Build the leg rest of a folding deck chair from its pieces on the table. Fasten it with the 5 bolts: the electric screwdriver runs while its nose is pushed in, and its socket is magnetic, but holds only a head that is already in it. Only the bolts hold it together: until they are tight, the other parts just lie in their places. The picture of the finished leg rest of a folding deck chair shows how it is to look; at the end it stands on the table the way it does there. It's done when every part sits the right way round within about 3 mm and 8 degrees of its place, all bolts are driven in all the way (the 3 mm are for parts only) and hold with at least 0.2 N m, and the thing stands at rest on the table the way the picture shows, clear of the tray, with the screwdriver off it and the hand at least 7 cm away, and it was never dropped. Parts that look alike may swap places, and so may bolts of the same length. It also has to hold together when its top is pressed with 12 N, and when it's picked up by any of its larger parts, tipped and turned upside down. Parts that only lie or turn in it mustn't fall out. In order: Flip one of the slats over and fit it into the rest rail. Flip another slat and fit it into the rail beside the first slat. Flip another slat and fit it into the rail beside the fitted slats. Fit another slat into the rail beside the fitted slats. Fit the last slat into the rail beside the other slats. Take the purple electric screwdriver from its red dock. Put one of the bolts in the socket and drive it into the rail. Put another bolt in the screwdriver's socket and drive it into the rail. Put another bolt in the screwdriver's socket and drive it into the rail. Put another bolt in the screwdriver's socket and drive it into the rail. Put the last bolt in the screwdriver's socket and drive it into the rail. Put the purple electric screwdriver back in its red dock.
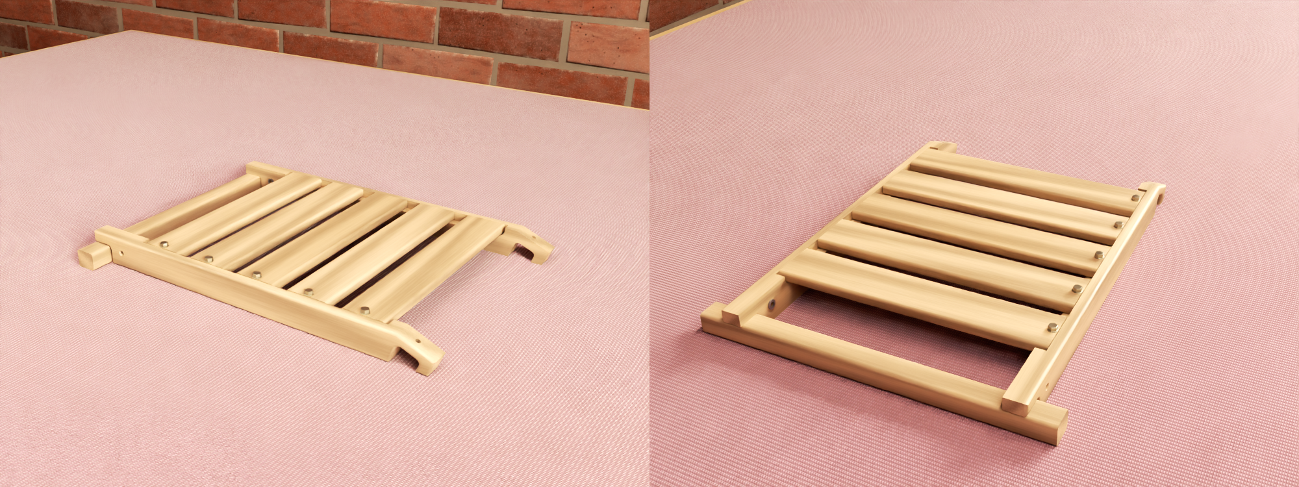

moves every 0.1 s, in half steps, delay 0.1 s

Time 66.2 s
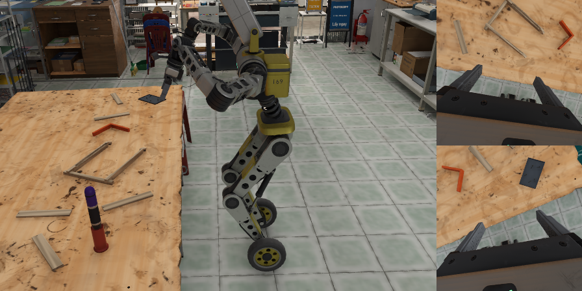C528 R445656786458590505514501599110e510628834 L438646641458591498496500600110e499631588

R524500529500508500500 L482500533500508500500 B500500439
R523500525500508500500 L486500530500508500500 B500500432
R523500521500508500500 L490500530500508500500 B500500427
R520500517500506500500 L493500525500506502500 B500500424
R515500510500504498500 L494500519500504502500 B500500422
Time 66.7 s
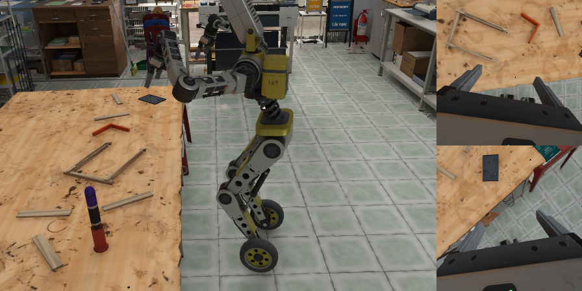C528 R475656815461590518545501590110e550632839 L422646679460591512528500596110e466631609

R513500506500504498500 L498500512500504500500 B500500421
L499500506 B500500421
B500500424
R496500499502498500500 L499500496500498500500 B500500428
R490500497 L498500488 B500500434
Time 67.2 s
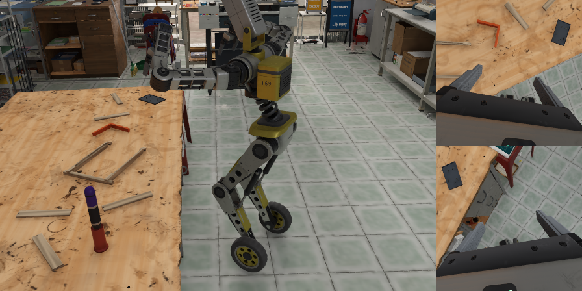C528 R511656831469591529570501571110e590633832 L419646719465591524556500583110e439630639

R481500494500496500500 L497500480500496500500 B500500440
R475500493500494500500 L497500474500494500500 B500500448
R471500494500494500500 L496500470500494500500 B500500457
R467500494500492500500 L494500467500492500500 B500500468
R463500495500492500500 L491500463502490500500 B500500478
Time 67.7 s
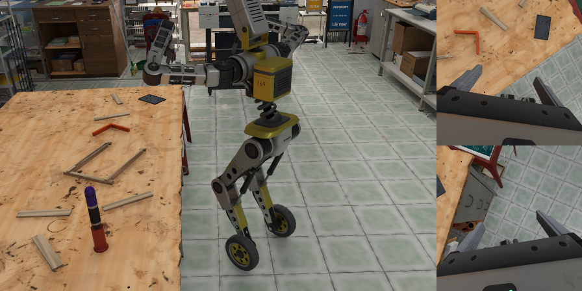C528 R531656835474590534580501560110e612631822 L422646738469591529568500573110e427631661

R459500493500492500500 L491500461502490500500 B500500489
R459500493500490500500 L493500459500492500500 B504500497
R465500495500492500500 L493500465500492500500 B515500500
R475500497500494500500 L493500479 B529500500
R484502502 L493502493 B543500500
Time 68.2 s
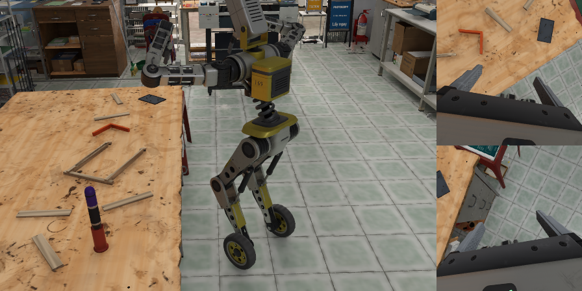C528 R522656837472590533577501564110e606628825 L419646734467590528564499577110e426632657

R490502501 L496502497498498500500 B553500500
R496502501 B559500500
B560500500
B558500500
B552500500
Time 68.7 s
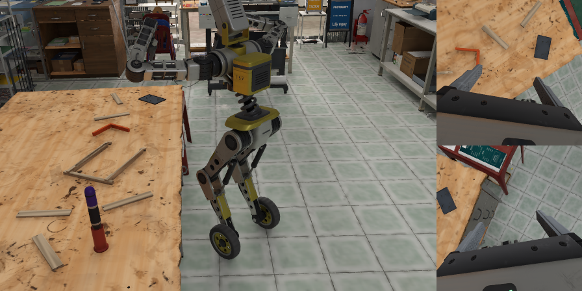C528 R497656860472590532576501565110e580628850 L394646757467590527564500577110e402632680

B543500500
B531500500
B517500500
hold
hold
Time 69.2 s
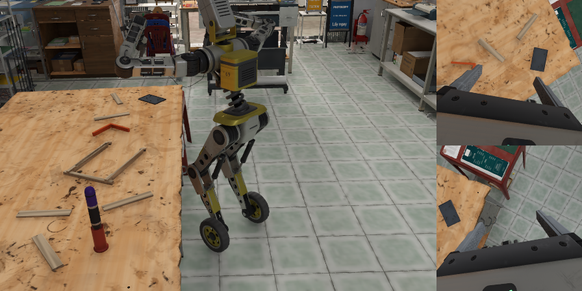C528 R486656871472591532576501565110e570628860 L384646767467591527564500577110e392632690

hold
hold
hold
hold
hold
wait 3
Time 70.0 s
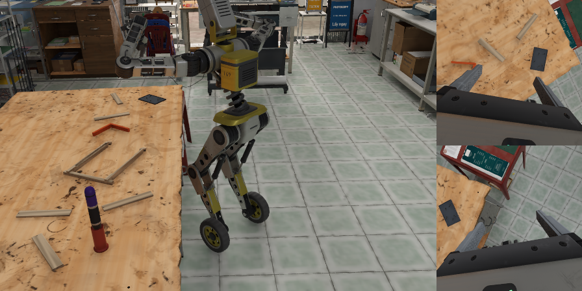C528 R487656870472590532576501565110e570628860 L384646767467590527564500577110e392632690

hold
L500500500500500500460
L496506501500496498460
L492516499499492496460
L484532500501486492481
L476546501502480488500
L468562500502472484500
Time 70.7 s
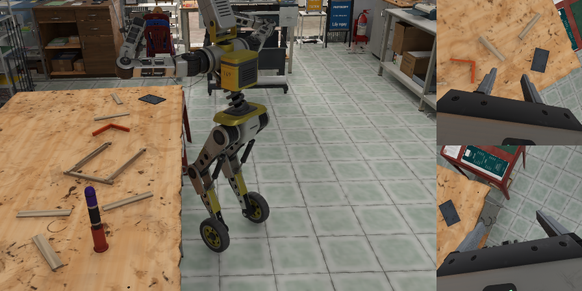C528 R487656870472590532576501565110e570628860 L383650767468591525559498581052e392633690

L459574497500466482500
L453580498499460480500
L454584502499458478500
L452588502499456478500
L450590501497456480500
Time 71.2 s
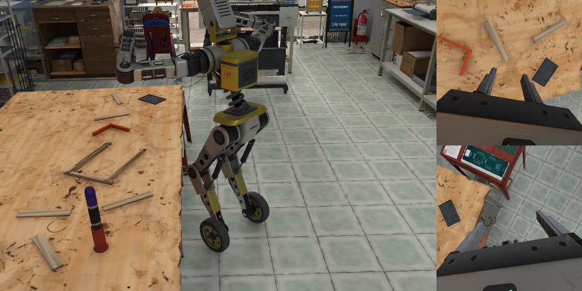C528 R487656870472590532576501565110e570628860 L370672767480597515524490596052e392641691

L449590497496456482500
L449590497496456482500e493520525
Re500500500 L451584496494456483500
L455574498494458485500
L464566499494464489500
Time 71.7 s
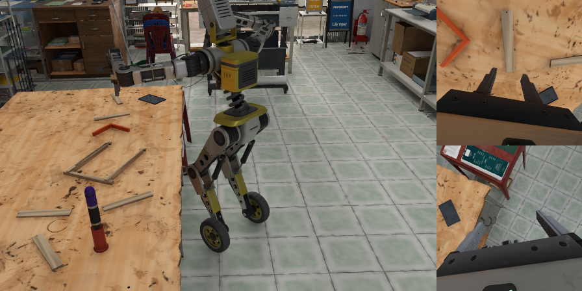C528 R487656870472590532576501565110e570628860 L357695766493600505481494598052e390646699

L467558498495472491500
L476540499495480495500
L486526498497486496500
L494514499
L496504501500498500500
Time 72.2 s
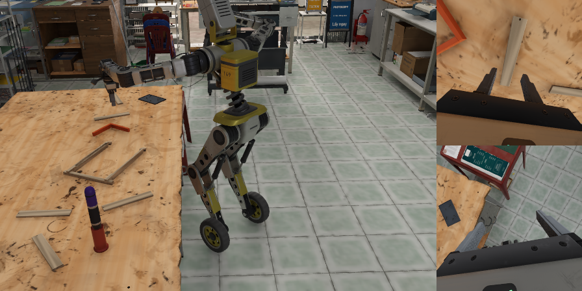C528 R487656870472590532576501565110e570628860 L350707765500600500461500592052e389650705

hold
hold
hold
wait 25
L502502500
L502510502
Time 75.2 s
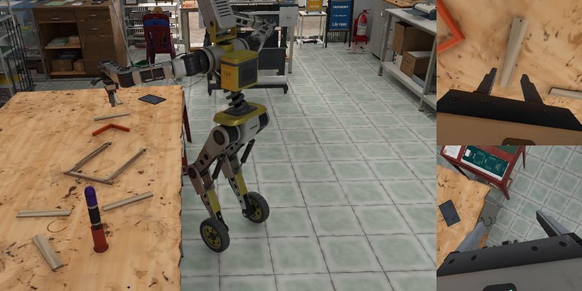C528 R487656870472590532576501565110e570628860 L350708765500600500461500592052e389650705

L502520502
L506534503
L509548505
L509556505
L508554503
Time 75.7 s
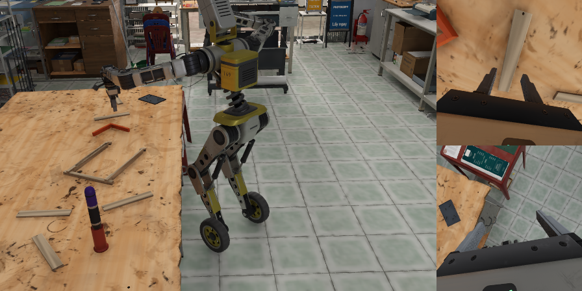C528 R487656870472590532576501565110e570628860 L352718766500600500461500592052e390654706

L506542501
L504528501500502500500
L502516500
L500508500
hold
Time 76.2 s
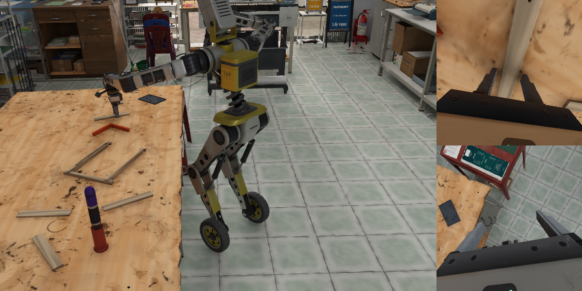C528 R487656870472590532576501565110e570628860 L353725767500600500461500592052e391657707

hold
L500500500500500502460
L500500500500500500460
L500500500500500500463
hold
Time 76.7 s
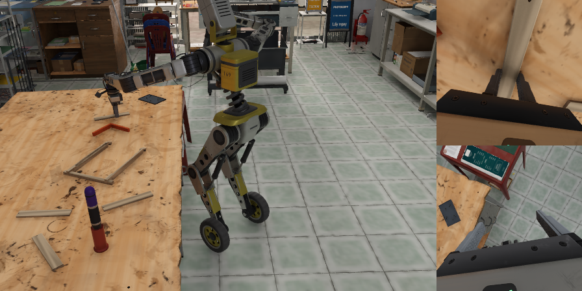C528 R487656870472590532576501565110e570628860 L353725767499600500461500592033e391657707

hold
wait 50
R500500500500500500460 L500498500
R495502495494504503460 L500492500
R488504487489508508460 L500482500
R477506479481512513475 L500468500
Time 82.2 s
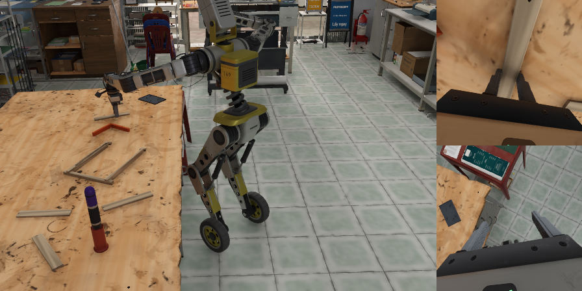C528 R486656869471591530578504563070e570628860 L353724767499600500461500592033e390656707

R470506472472518516500 L500454500
R461508461462524519500 L504442501502504498500
R453510450453530522500 L509434505505510495500
R448510444447534523500 L517438508511520492500
R444508445443534524500 L526446513517530488500
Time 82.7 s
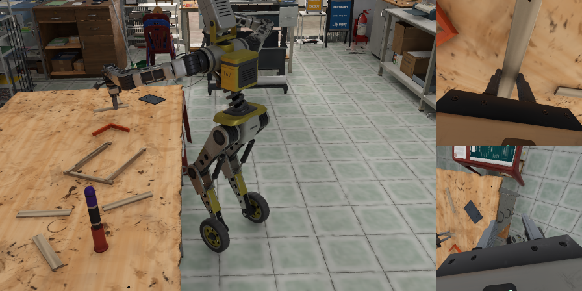C528 R477658861461592510585531543052e567629862 L354712767501600502464499593033e390653704

R445508447440534522500 L537458517522542485500
R445508447440532518500 L545468522530550484500
R444506445437530514500e485510506 L553474523536556483500
R444504443435530511500 L556476525540558485500
R444504445434528507500 L556476525543556488500
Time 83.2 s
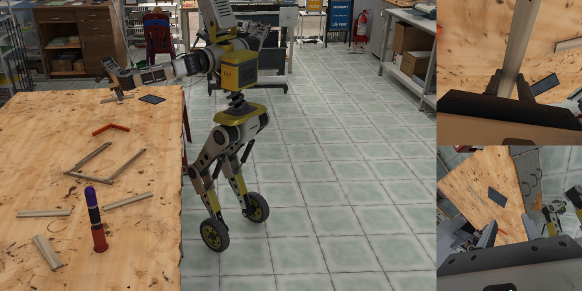C528 R462661846444579476583555490052e563632863 L364700772519596522502478597033e391651698

R445506447434526505500 L556474525547554492500
R445504449434522505500 L555474523550554495500
R445502449432520503500 L555474521552552497500
R445500449431516499500 L553472521554548499500e509508477
R447500449431514497500 L553472519559544502500
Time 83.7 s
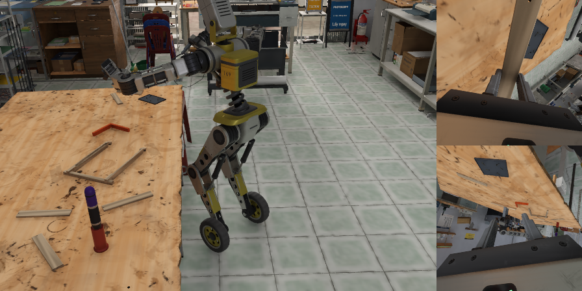C528 R446662830432549446572531438052e553641866 L381693779544576547546435561033e393655691

R447502451431510495500e456546502 L553472521561542504500
R449502450430506493500 L553472521561538506500
R449502450436504492500 L553470523564534510500
R451504450445504493500 L555470521566530511500
R453500450455502496500 L555468519568526513500
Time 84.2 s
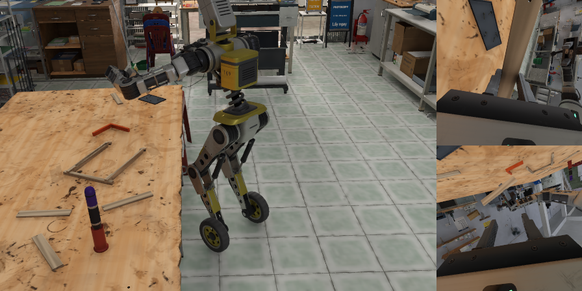C528 R433662818430518431568487427052e543653866 L393686784559550563562421504033e396658687

R453500452465500497500 L553468519568522513500
R454500456480500499500 L549470518566518513500
R456500457490500499500 L547472516564514514500
R463500463 L540476515556508513500e519552506
R470500470 L530480512546506510500e522558511
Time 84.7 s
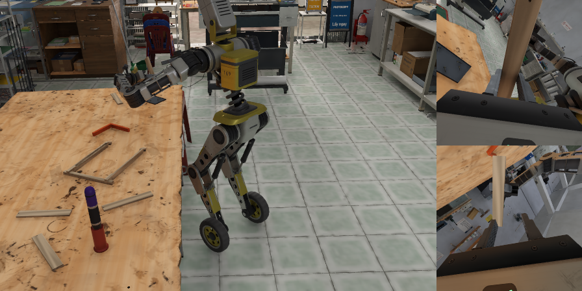C528 R420662805430500429566465434052e529664861 L407678789568515571566445448033e401668685

R481500478 L521486509533504506500
R488500487 L513490506521502503500e515530510
R495502495 L506494503510500503500
hold
hold
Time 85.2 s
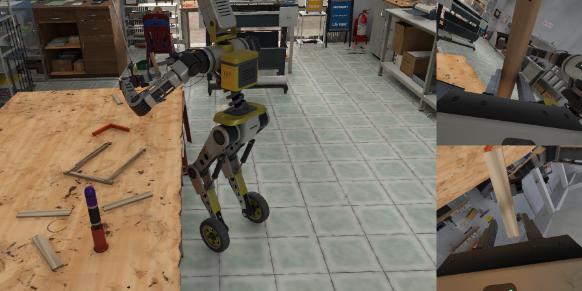C528 R415662800429500429566465434052e522664860 L413674792570499571567466434033e405678687

hold
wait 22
R498500500
R496500497
R493500493
R486500486
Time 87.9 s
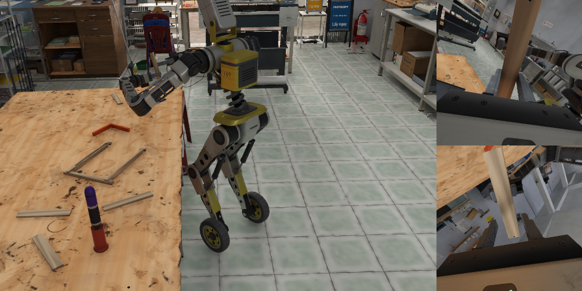C528 R414662799430500429566465434052e522664860 L413674792570500571567466434033e405678687

R482500482
R479500479498500500500
R481502480
R486502486
R491502491
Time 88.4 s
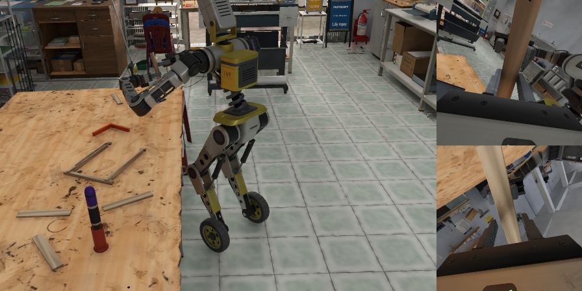C528 R410663794430500429567465434052e517665858 L413674792570500571567466434033e405678687

R496500497500502500500
hold
hold
R502500500500500500460
R500500500500500500460
R500500500500500500460
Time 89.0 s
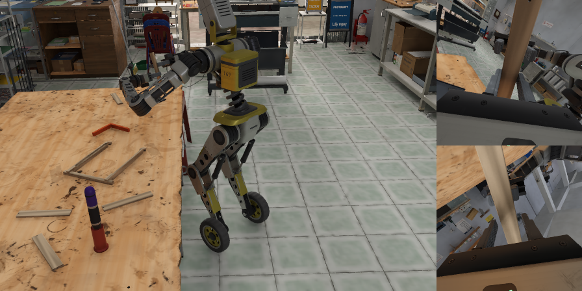C528 R409663794429500430566465434052e515665858 L413674792570500571567466434033e405678687

R500500498500500500467
hold
hold
R500500500
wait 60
L500500500500500500519
hold
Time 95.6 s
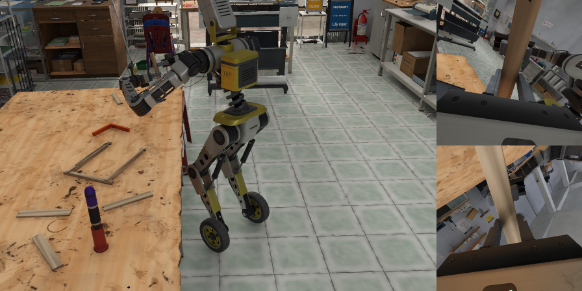C528 R409663794429500430566465433033e515665857 L413674792570500571567466434045e405678687

hold
hold
L500500498
L495500495
L486500488
L477500477e505504493
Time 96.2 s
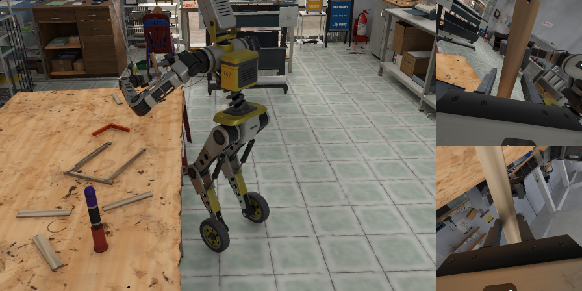C528 R409663794429500430566465433033e515665857 L412674791570500571567466434052e405678687

Re499490504 L470500468498500500500
R500500500506498499500 L463500463492498501500
R500502500516498498500 L461496461484496504500
R500504500526498497500 L465494466476494505500
R500506500534496496500 L470492472469492506500
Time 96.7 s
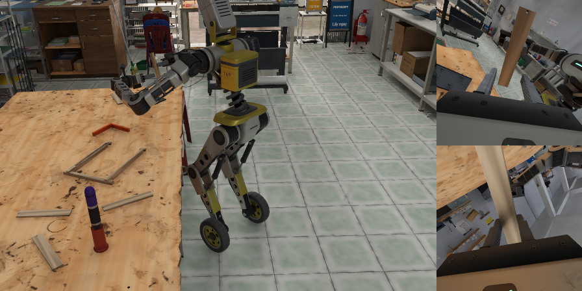C528 R409663794430506429566470432033e515661859 L403674782568507573569462439052e405674682

R502510500545494492500 L475490479459488507500
R502512502553492491500 L482488484451482511500
R503512504557488490500 L484486488449478513500
R503512506559486490500 L484484488449474513500
R503512506559484488500 L484484488451470512500
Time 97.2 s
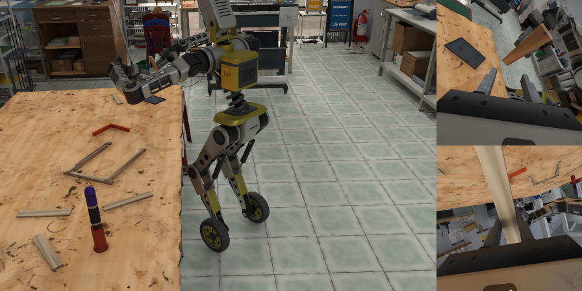C528 R409666794437542435571497430033e509633860 L397671777555543572580449470052e402659675

R505510505559480486500 L484484486453466514500
R507508507557476486500 L482484484455464514500
R507508507554474485500 L480482485458460516500
R507508507552472481500 L480480486460458517500
R507508507550468479500 L480476486464456519500
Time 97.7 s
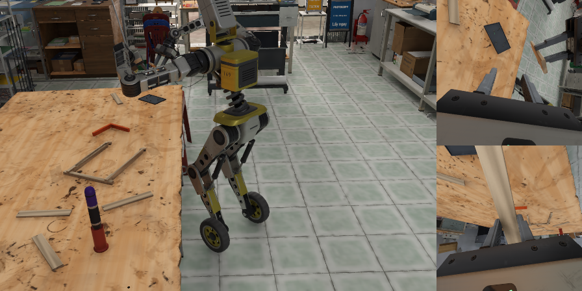C528 R411668796457579456585520452033e501609848 L392666773523577560589458519052e400649675

R507506507548466480500 L482478484468454520500
R507504507545466478500 L480478485473454522500e482484533
R509504507543466474500 L480476485477454523500
R509502507537468475500 L482476486481458523500
R507502507529474478500 L484482488485464520500
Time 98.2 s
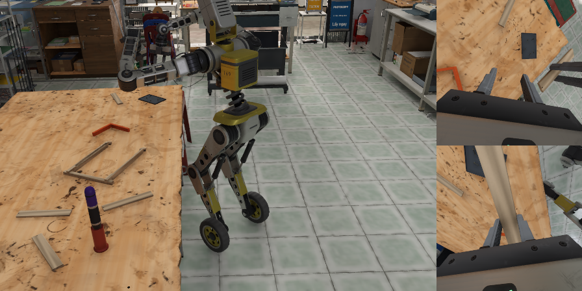C528 R413670798489599487599510492033e486603828 L387659768481591537575489566052e394646687

R505500505524480483500 L489484491490472515500
R502502502517484488500 L493490495493482511500
R502500502509490493500 L495494495495490507500e497488508
L498498498499496504500
hold
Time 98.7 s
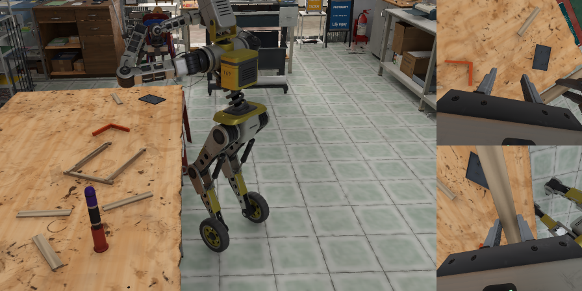C528 R414670799500600500600500505033e482603822 L385656767468591527564500577052e392644691

R500502498500500500500 L500502500
hold
hold
hold
R498500498 L500500498 B500500503
R497500494500498500500 L499500492500498500500 B500500509
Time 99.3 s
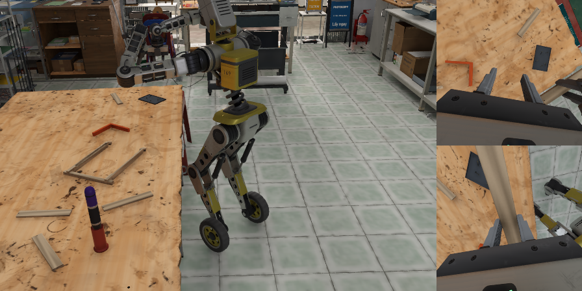C528 R414670799499600500600501505033e481603821 L384656766467590527564500577052e392644690

R494500487500496500500 L498500482500496500500 B500500517
R489500481500494500500 L497500476500494500500 B500500524
R489500477500494500500 L496500472500494500500 B500500530
R491500479500494500500 L497500474500494500500 B500500536
R491498481500494500500 L499500474500494500500 B500500542
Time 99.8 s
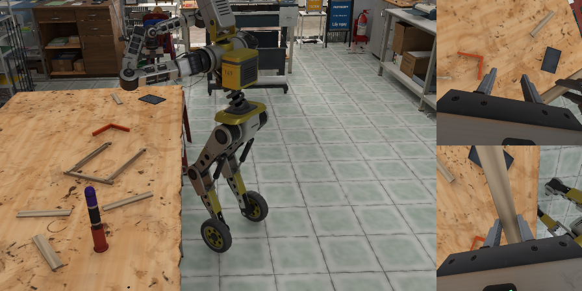C528 R408670786500600500598500518033e474605816 L383656751464590523554500584052e398643678

R493500479500494500500 L501500474500494500500 B500500548
R493500479500496500500 L501500474500494498500 B500500554
R495500478500496500500 L501500476500494500500 B500500560
R495500480500494500500 L503500477500494500500 B500500564
R498500482500494502500 L505500479500496500500 B500500568
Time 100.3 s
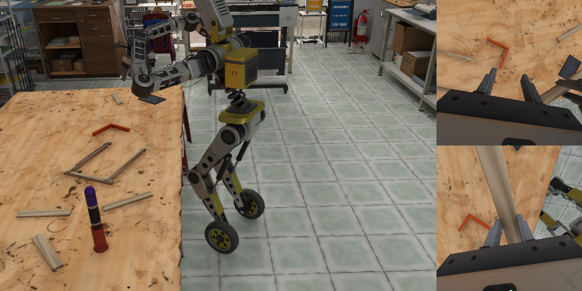C528 R400670756500600500590500544033e457607800 L386656715459590512527500596052e423641647

R498500484500496502500 L504500483500496500500 B500500572
R500498484500496500500 L504500483 B500500576
R500500486 L506500485500498500500 B500500578
R500500488500498500500 L506500487500496500500 B500500581
R501500492500498502500 L507500491 B500500583
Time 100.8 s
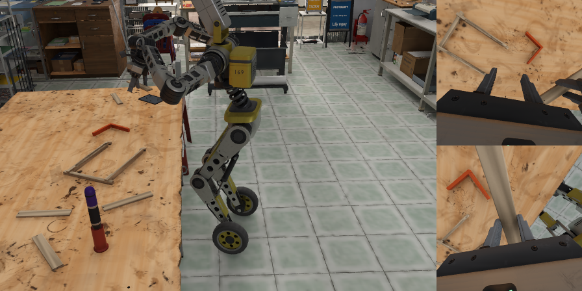C528 R401670724500600500573500568033e446608783 L399656681457590500500500600052e451639627

R503500494e494512501 L505500491 B500500584
R503500494500498500500 L503498494500498500500 B500500584
L502498498 B500500585
Re496506501 B500500585
L502500500 B500500584
